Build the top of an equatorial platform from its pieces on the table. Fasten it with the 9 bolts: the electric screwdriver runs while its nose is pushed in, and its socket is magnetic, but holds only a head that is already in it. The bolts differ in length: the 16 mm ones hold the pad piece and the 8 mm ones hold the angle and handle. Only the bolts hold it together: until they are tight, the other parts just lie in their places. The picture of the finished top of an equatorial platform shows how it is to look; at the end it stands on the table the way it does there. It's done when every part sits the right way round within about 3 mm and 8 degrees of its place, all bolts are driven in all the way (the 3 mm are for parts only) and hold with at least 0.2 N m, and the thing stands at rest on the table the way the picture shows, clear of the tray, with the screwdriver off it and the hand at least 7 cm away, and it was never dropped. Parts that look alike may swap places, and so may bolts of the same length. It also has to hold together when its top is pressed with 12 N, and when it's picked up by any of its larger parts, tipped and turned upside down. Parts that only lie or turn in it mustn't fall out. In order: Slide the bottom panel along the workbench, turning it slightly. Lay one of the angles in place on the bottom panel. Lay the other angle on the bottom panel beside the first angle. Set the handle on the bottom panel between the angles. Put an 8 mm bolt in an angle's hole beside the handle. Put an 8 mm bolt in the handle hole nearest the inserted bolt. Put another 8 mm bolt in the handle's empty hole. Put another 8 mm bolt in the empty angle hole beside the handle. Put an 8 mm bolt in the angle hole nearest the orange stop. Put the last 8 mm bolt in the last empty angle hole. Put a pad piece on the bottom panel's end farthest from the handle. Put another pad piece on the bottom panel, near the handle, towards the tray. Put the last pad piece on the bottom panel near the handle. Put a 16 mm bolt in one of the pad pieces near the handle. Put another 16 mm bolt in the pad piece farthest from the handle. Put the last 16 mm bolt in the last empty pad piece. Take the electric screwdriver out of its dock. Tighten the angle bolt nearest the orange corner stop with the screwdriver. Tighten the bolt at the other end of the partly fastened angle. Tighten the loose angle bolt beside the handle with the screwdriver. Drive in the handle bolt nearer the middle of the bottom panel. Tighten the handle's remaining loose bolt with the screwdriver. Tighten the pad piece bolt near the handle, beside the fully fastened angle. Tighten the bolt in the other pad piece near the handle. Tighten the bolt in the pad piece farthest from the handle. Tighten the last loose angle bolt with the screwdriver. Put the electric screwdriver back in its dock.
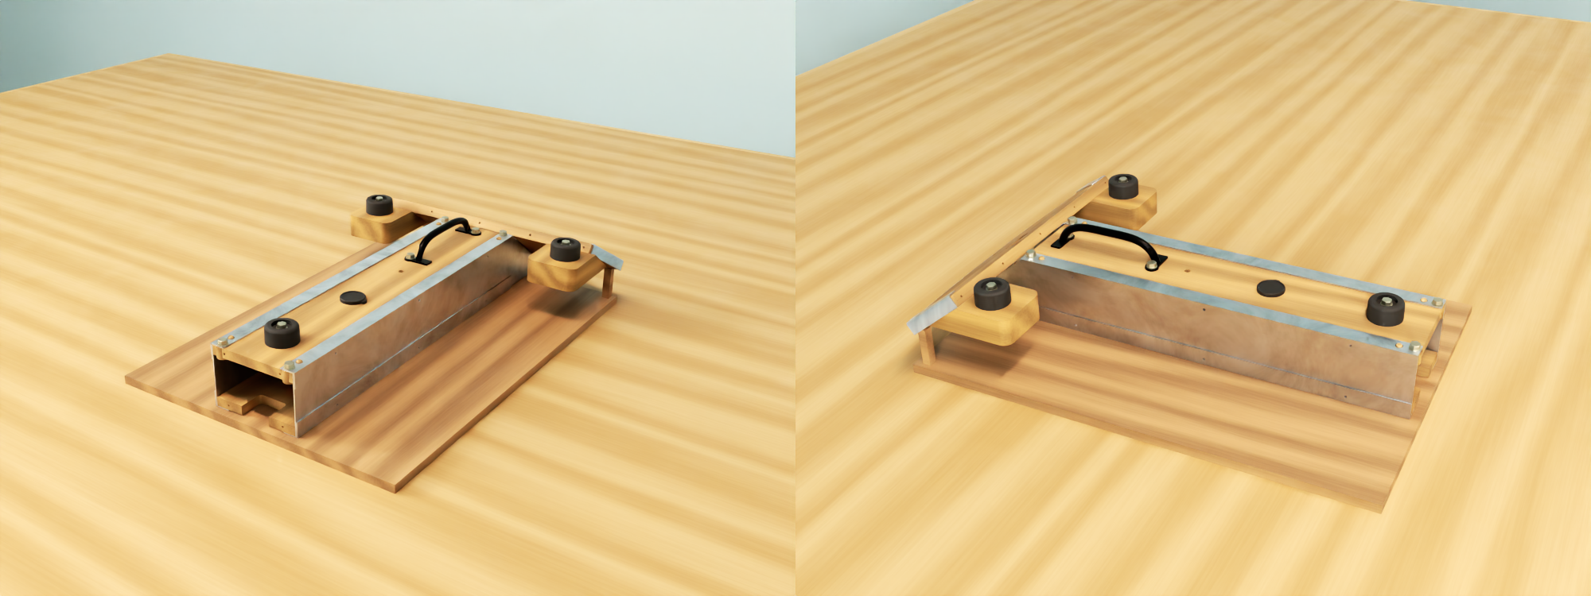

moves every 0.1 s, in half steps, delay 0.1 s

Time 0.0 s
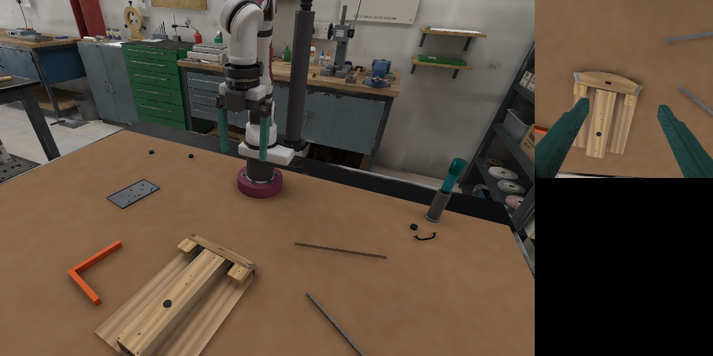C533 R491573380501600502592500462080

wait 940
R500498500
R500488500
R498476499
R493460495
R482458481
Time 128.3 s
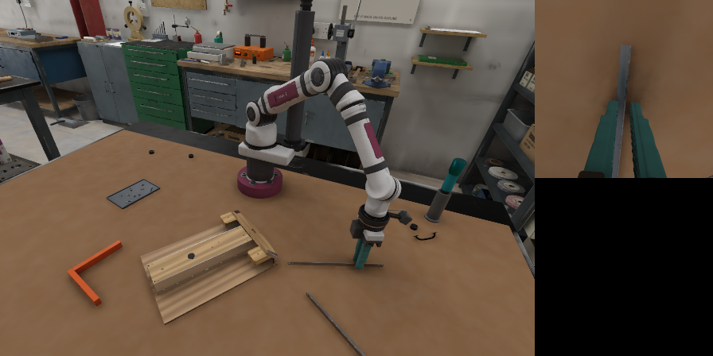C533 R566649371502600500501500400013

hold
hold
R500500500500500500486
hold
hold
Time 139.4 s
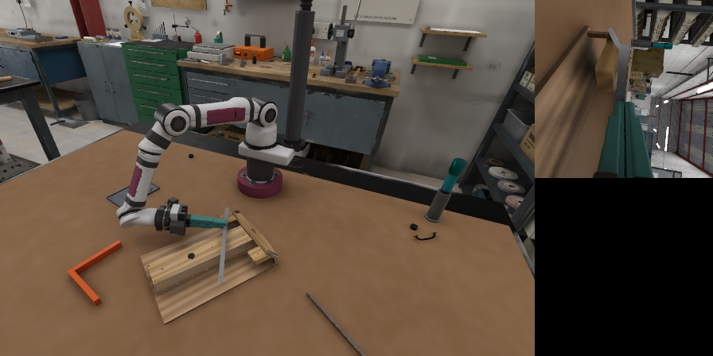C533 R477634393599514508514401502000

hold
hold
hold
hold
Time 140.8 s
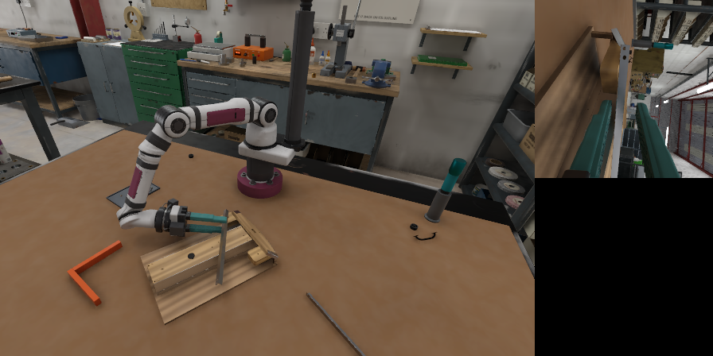C533 R477635393599514508514401502028

R479500498
R477500497
R477500497
R486500498
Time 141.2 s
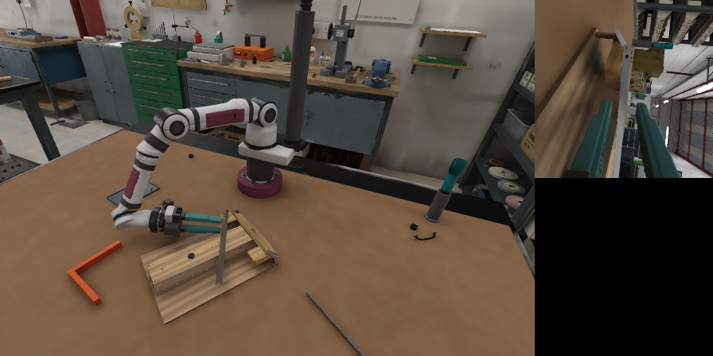C533 R473635393599514508514401502028

hold
hold
hold
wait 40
R496494500499500502500
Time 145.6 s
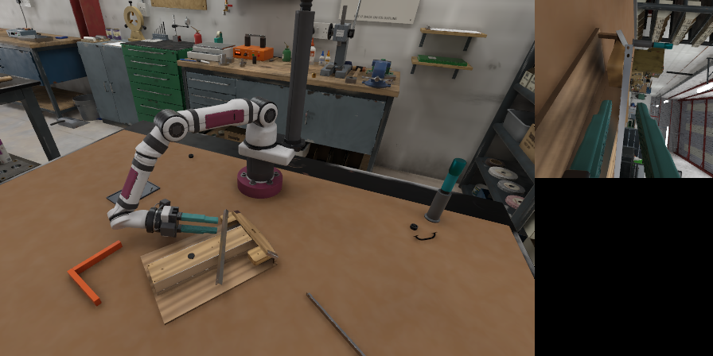C533 R471635393599514508514401502028

R490486498500500504490
R493482497499500517500
R496480498498500532500
R500480500497500544500
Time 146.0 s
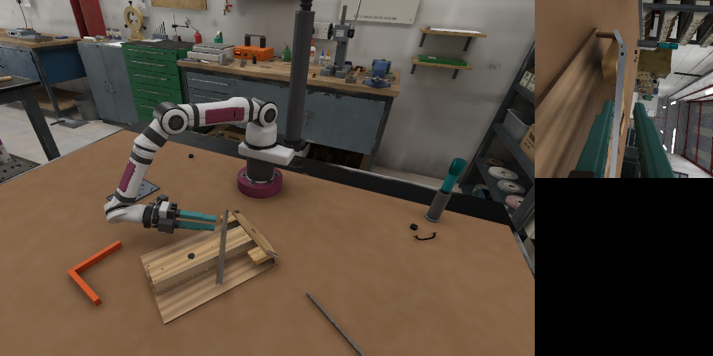C533 R470632392597522507522402502018

R503480499497500553500
R505490498496500555500
R504504500497498553500
R506514500498498547500
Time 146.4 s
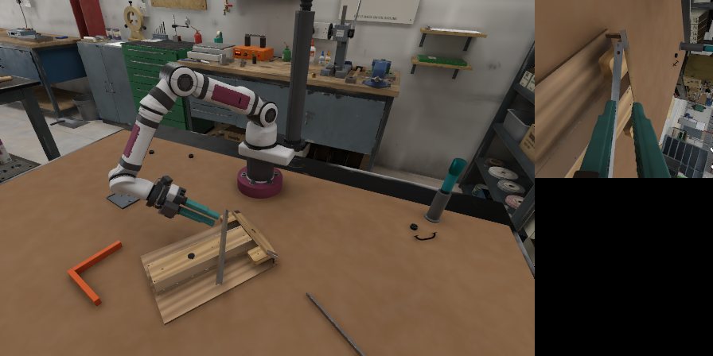C533 R471630392586551506551414504018

R506518500498500536500
R508518501500500522500
R511514500
R508508501
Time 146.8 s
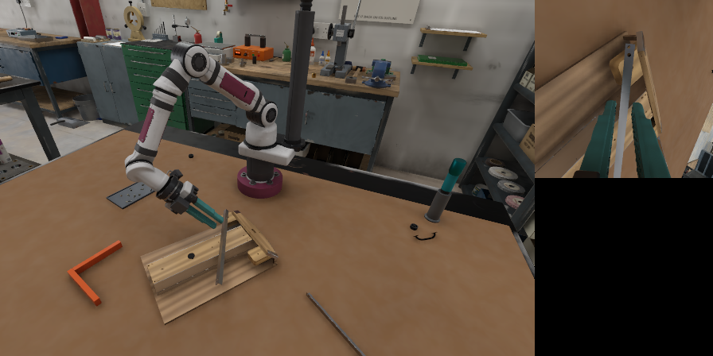C533 R473634393569572506572431505018

hold
hold
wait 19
R503502499
R506506500
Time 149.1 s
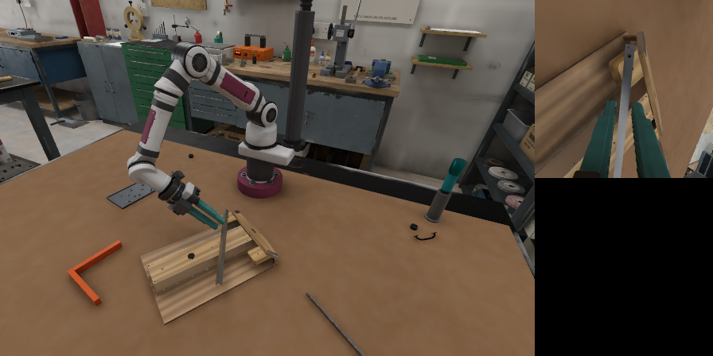C533 R474635393569572506572431505018

R508508501
R508508501
R508508501
R508506501
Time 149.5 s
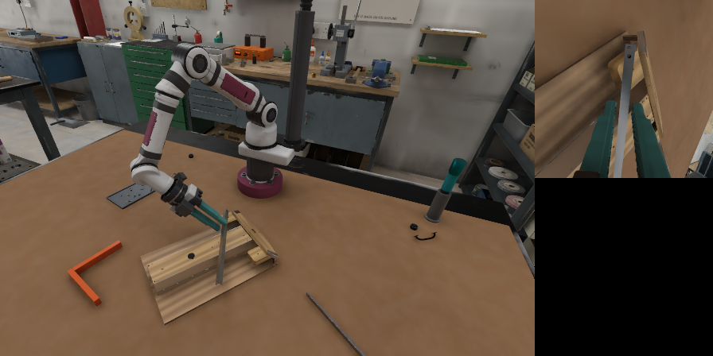C533 R476636393569572506572431505018

hold
hold
R500500500500500500494
hold
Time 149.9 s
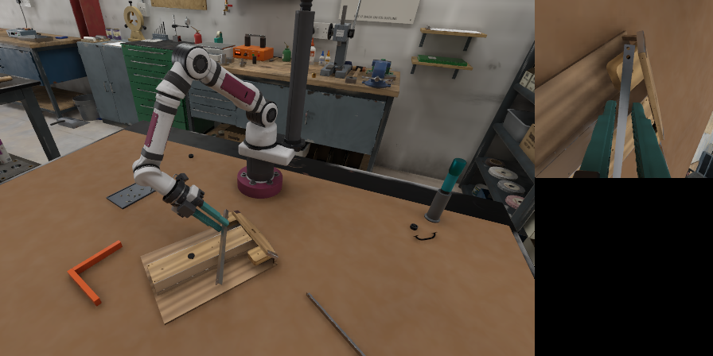C533 R476637393569572506572431505018

hold
R500500500500500500496
hold
hold
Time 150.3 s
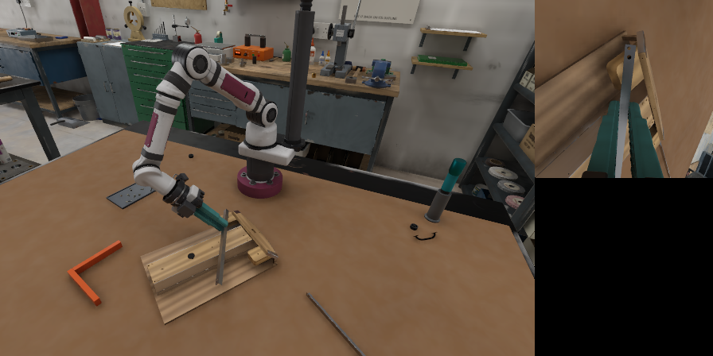C533 R476637393569572506572431505010

hold
R500500500500500500497
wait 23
R500498500
R500490500
R500480500497498501500
R499468502495488502500
R498458499490474504500
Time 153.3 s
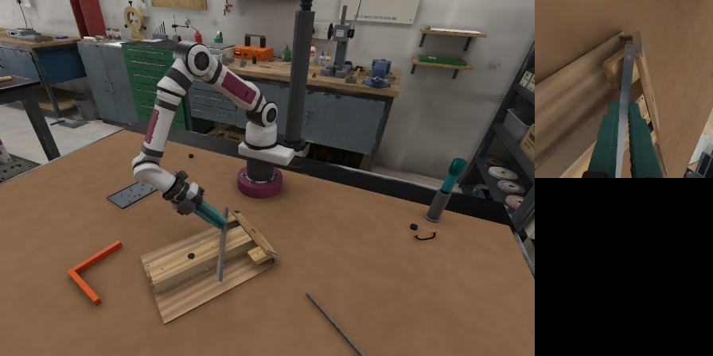C533 R476634393568573506572431507010

R490462492484458508500
R481472483480448511500
R473482476478442512500
R470490472476438511500
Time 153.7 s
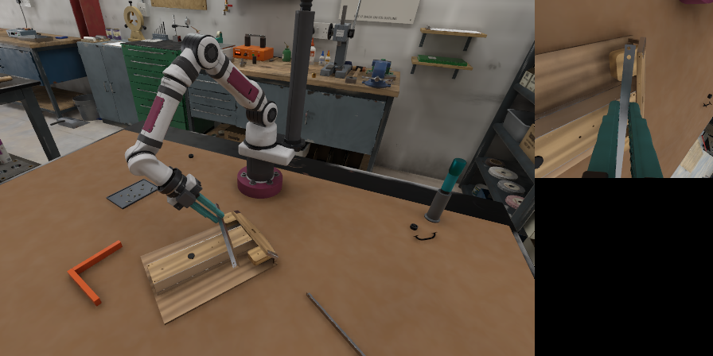C533 R474627392560578517570439537010

R469496472475438513500
R466500473475440513500
R467500471475440513500
R467498469475438513500
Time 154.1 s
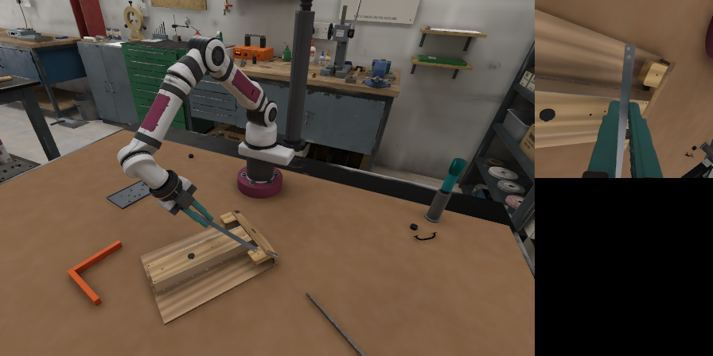C533 R467626387543587525549454574010

R466498468473438513500
R466498468473440513500
R467500469475440513500
R469500470474440515500
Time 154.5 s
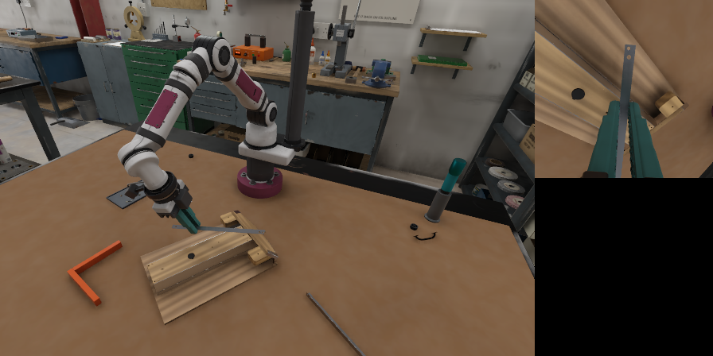C533 R460626381524594523514473595010

R467502471474440515500
R467502471475440513500
R469504472475440513500
R470508474476444511500
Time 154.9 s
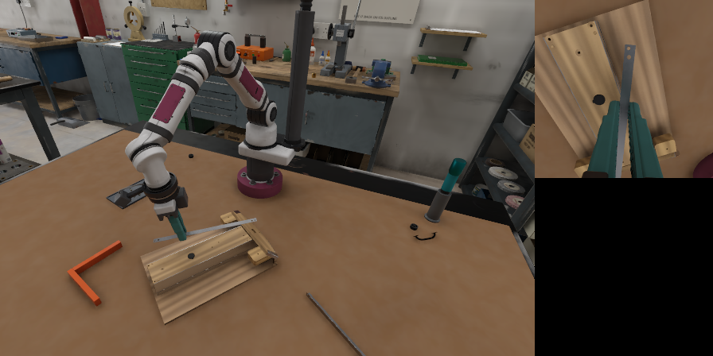C533 R452627375507599512473490596010

R478520480478452510500
R486530486484464508500
R494534493491480505500
R499530497
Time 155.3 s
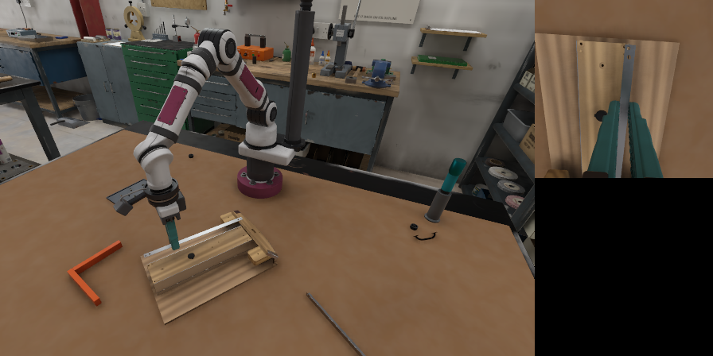C533 R447632371499600500444500583010

R500522500
R502516501
R500512500
R500510500
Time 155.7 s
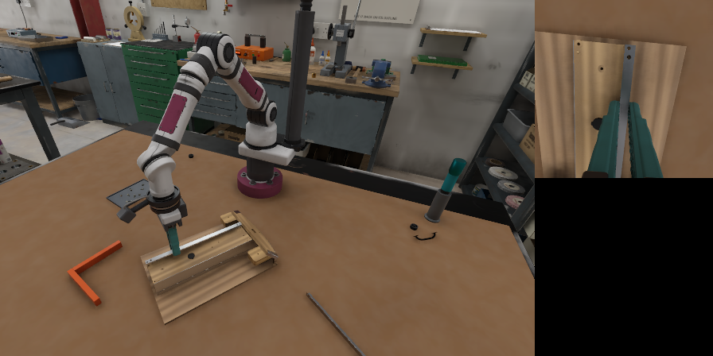C533 R447637371498600499443500582010

hold
hold
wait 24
R501502498
R503504499
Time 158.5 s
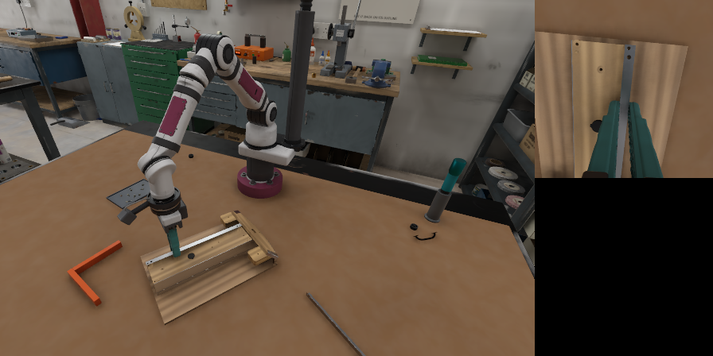C533 R447638371498600499444500583010

R503504499
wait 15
R500500500500500500506
hold
hold
hold
hold
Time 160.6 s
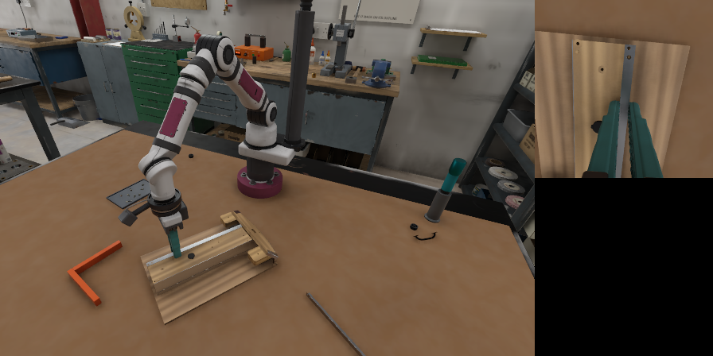C533 R448638371498600499443500583010

hold
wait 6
R500498500
R500494500
R500492500
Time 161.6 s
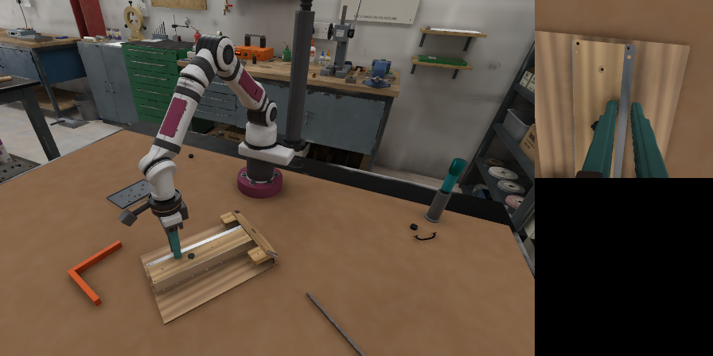C533 R448638371498600499444500583016

hold
hold
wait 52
R500494500
R500488500
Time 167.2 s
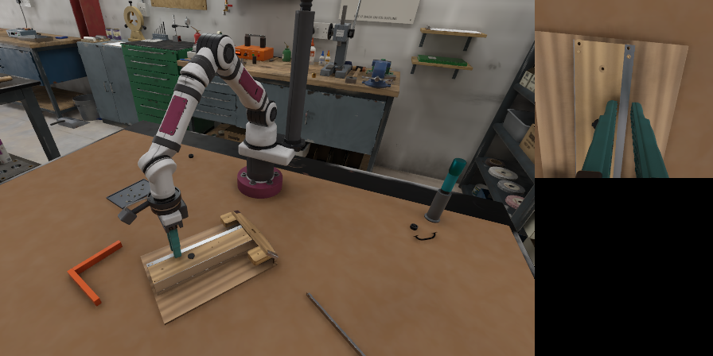C533 R448637371498600499444500583016

R505478498500502500503
R515466495500504500500
R538466488500514500500
R566476478500526500495
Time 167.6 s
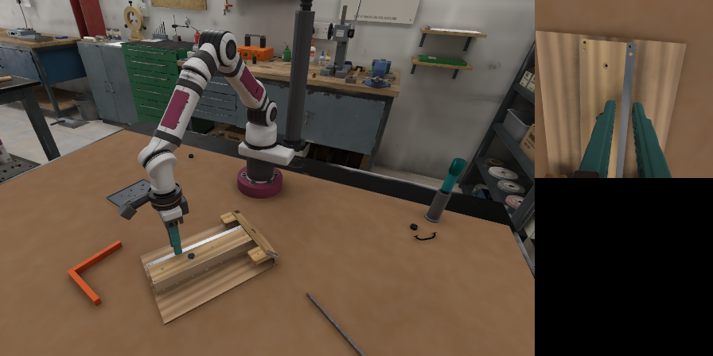C533 R449633371498600499445500583019

R589488470500536500500
R601494466499546497500
R606498464499550497500
R605500462499552497500
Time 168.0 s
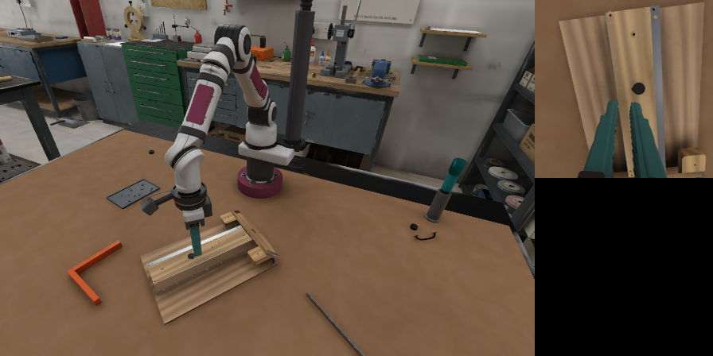C533 R466629365497600499466500594014

R603500461501552498500
R602500465499552497500
R601498466499552497500
R603498467500554496500
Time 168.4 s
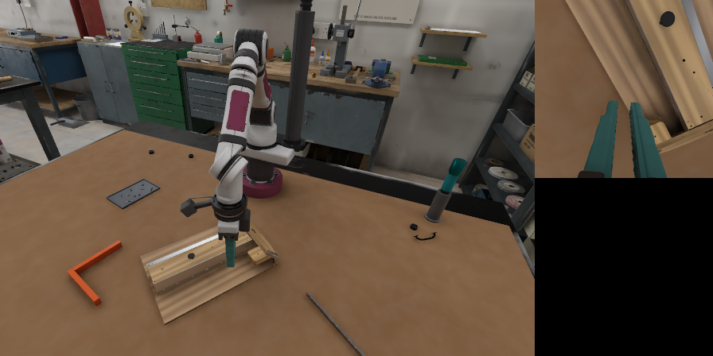C533 R485629358497600501498499600014

R603500465500552496500
R604502463499552497500
R604504463499552497500
R603506465499552497500
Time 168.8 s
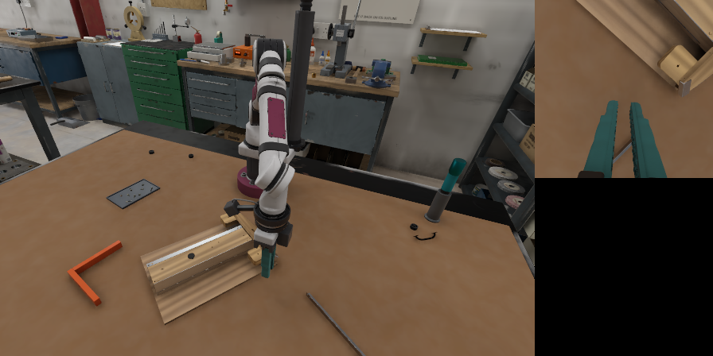C533 R509629350497600501539500592014

R603512467499552497500
R603522467499552497500
R586540475499544497500
R556558486499534497500
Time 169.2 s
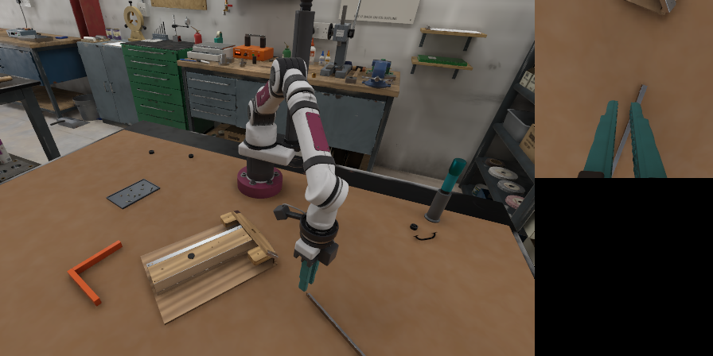C533 R531631343498600502570500571014

R526564494497522497500
R511556494
R502542496498504499500
R501530498
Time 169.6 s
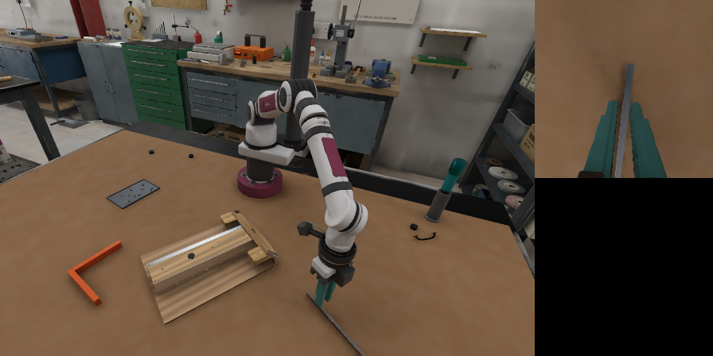C533 R538643340499600502581500559014

R502518501
hold
hold
hold
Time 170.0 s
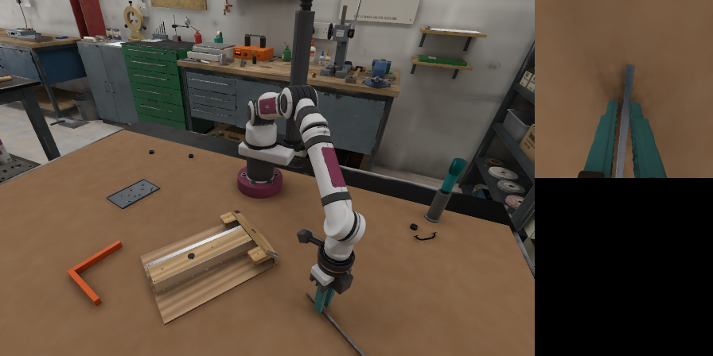C533 R539647340499600502582500558014

hold
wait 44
R499504497
R499508497
R498510499
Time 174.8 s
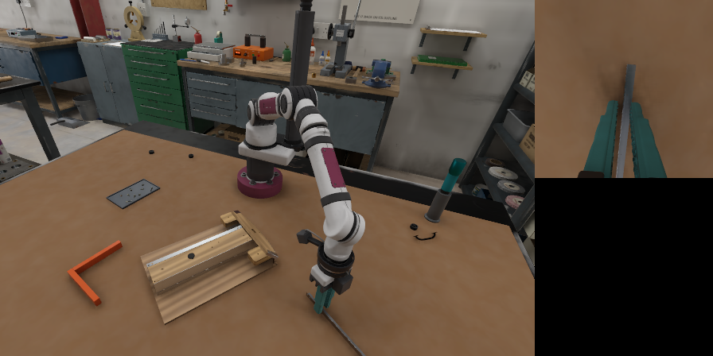C533 R539648340499600502582500558014

R500508500
R500508500
R500508500
hold
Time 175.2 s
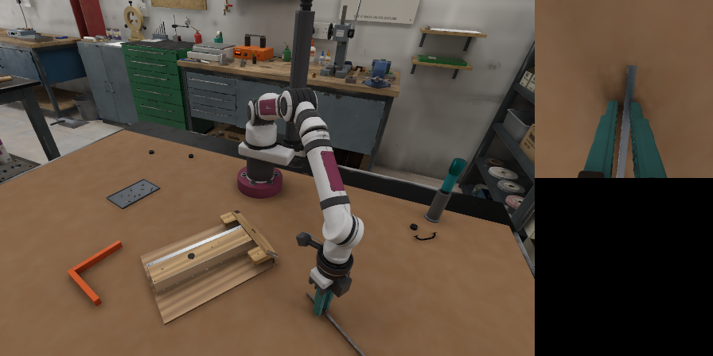C533 R538649340499600502582500558014

hold
R500500500500500500486
hold
hold
hold
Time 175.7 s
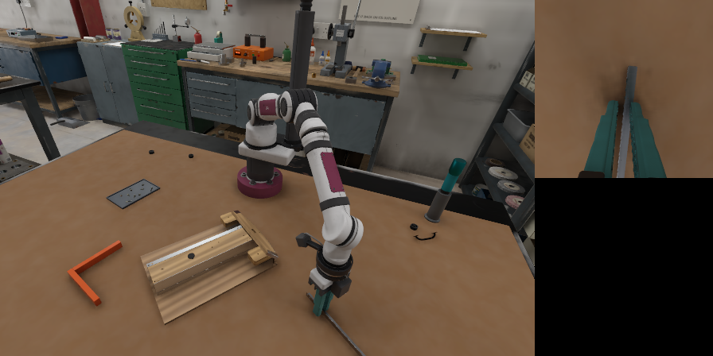C533 R538650340499600502582500558007

hold
hold
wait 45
R500498500
R498488499
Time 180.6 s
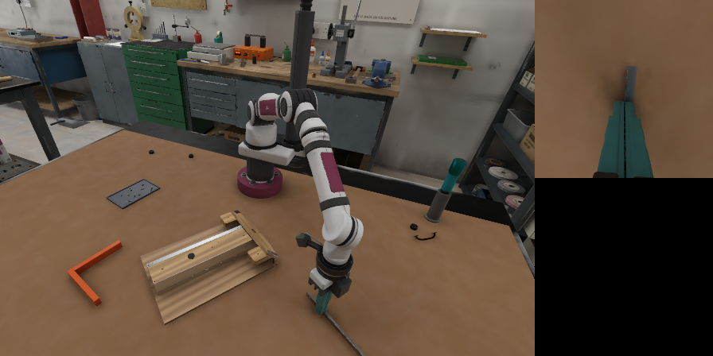C533 R538650340499600502582500558000

R497474497499502497500
R498456495500506496500
R498434490497516492500
R492412484495526487500
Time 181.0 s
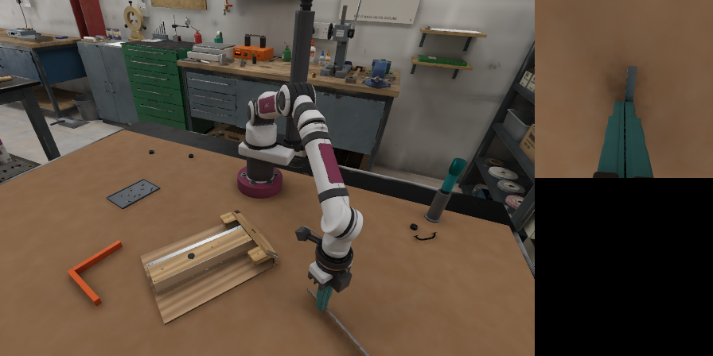C533 R538643339501600501583499555000

R485396479492536484500
R480388476491540479500
R479388478492540477500
R482388481492540477500
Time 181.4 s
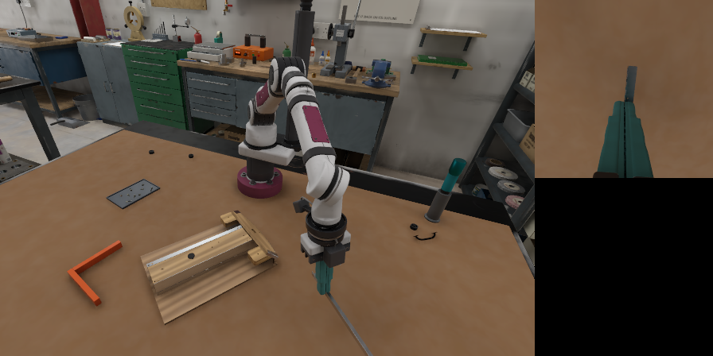C533 R535621334513599493594490533000

R480392485493542475500
R473394493496546472500
R468398499500550470500
R466408503504554465500
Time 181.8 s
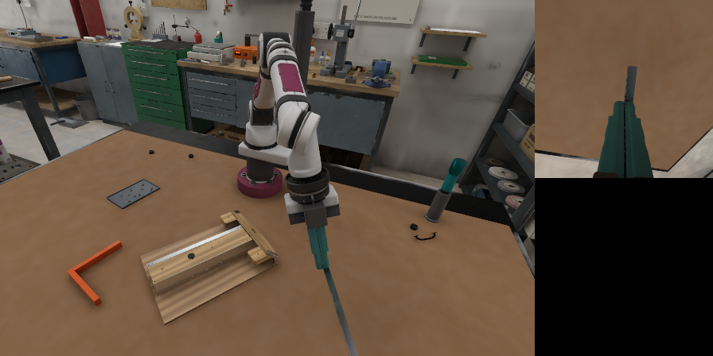C533 R530598331527595482596473503000

R466422508510558461500
R463440511514556460500
R460458512517554459500
R459476511521554459500
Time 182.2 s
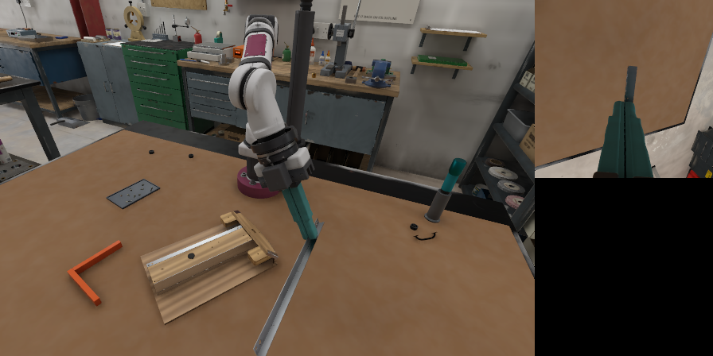C533 R522583332543586475578450463000

R459486511524552458500
R459494509526550459500
R460496507527550457500
R458496506527550457500
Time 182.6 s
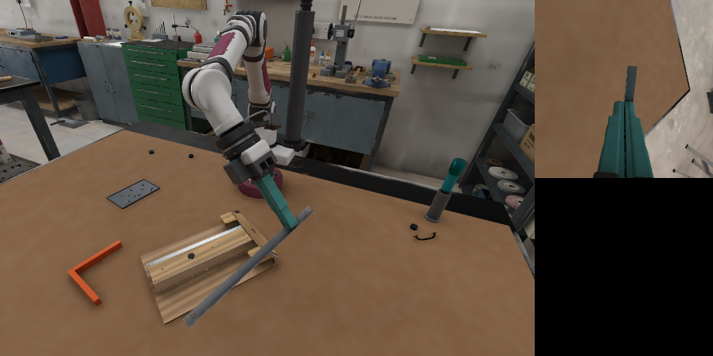C533 R514580334556577470546441434000

R455492503527548457500
R453490498527548457500
R450488496526548454500
R448486495524548454500
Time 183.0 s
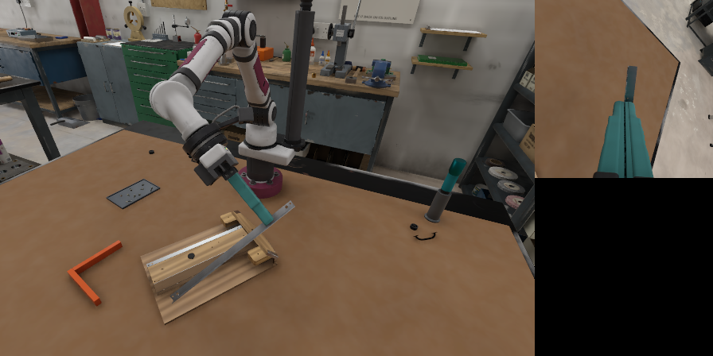C533 R504579334566565462501449414000

R445482496522548453500
R443480496520546452500
R439478496521546450500
R433478494519546449500
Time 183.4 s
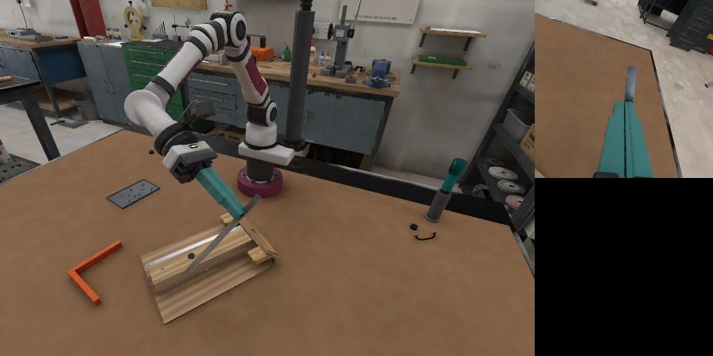C533 R490575334570546446452475416000

R427480493517544449500
R424488496518544447500
R419500501519542445500
R416510504517542444500
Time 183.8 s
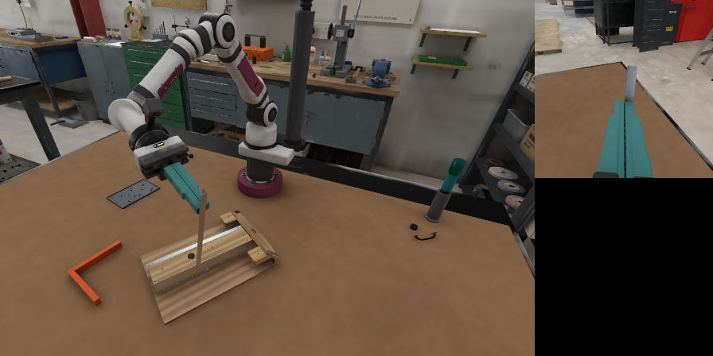C533 R475572333565529429425510435000

R412522509517540444500
R410532512517540444500
R409544516517538444500
R412560519517536444500
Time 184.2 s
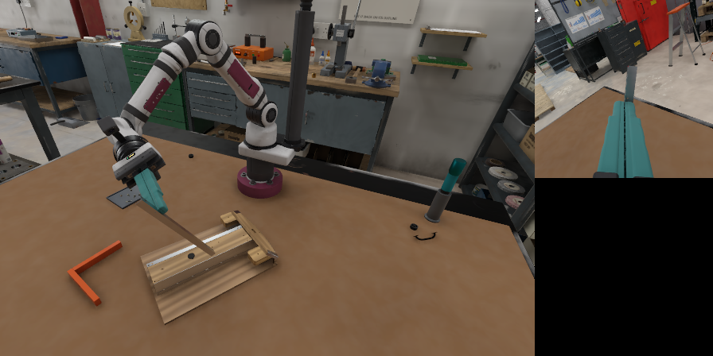C533 R456578336551515415422549461000

R419574522517534444500
R429586524518534447500
R438594528517532449500
R446596531516530451500
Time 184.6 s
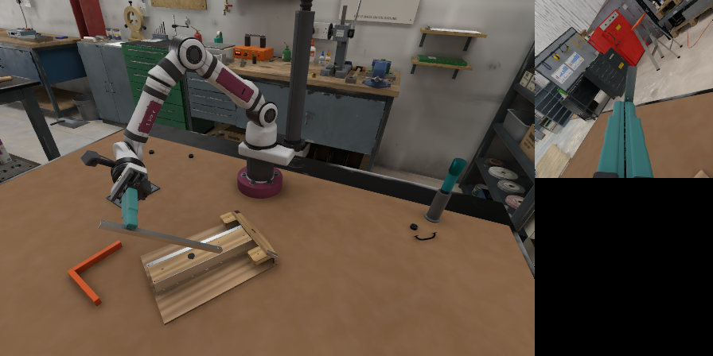C533 R441593341534508406442580486000

R451596534516528452500
R455598535515528454500
R460600539514528456500
R466598540513528458500
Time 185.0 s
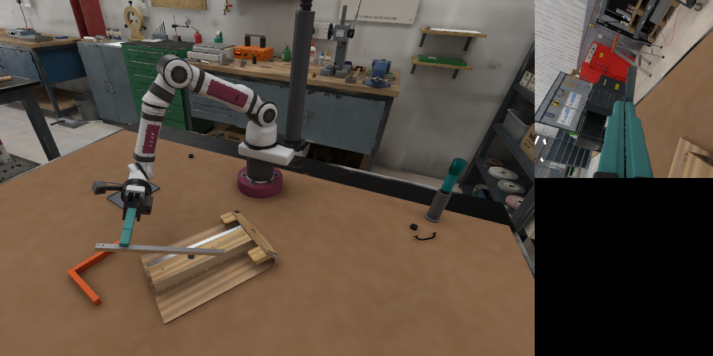C533 R432611347520509402468595502000

R472590536511524463500
R481574529509518473500
R489556521506510485500
R495542511503504493500
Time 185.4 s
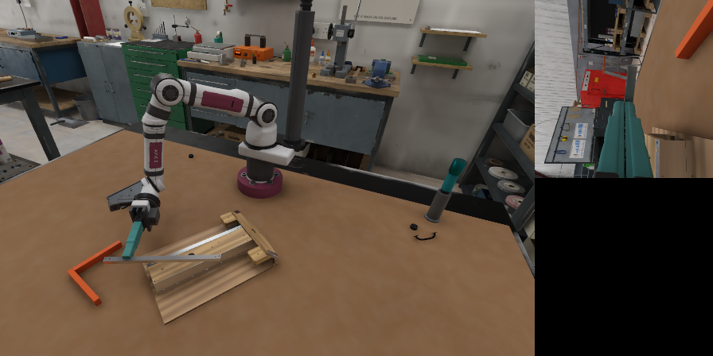C533 R426630355505513401496599512000

R498530504501502498500
R498518499
R499510497
R499508497
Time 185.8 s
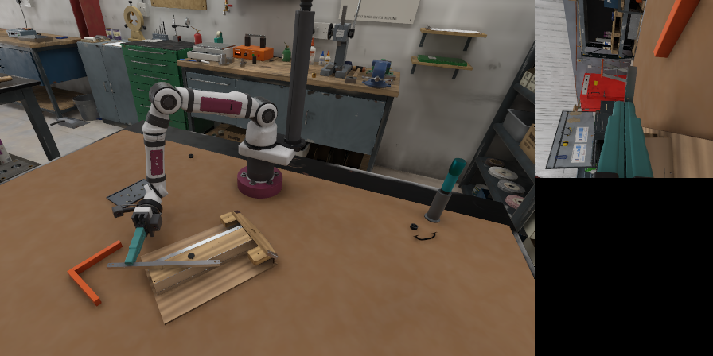C533 R426635356504513401498599513000

R498506499
hold
hold
hold
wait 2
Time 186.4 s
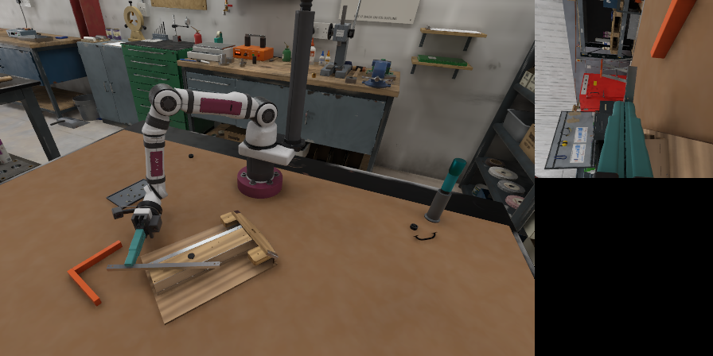C533 R425637356504513401498599513000

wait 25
R502502501500500500528
hold
hold
hold
hold
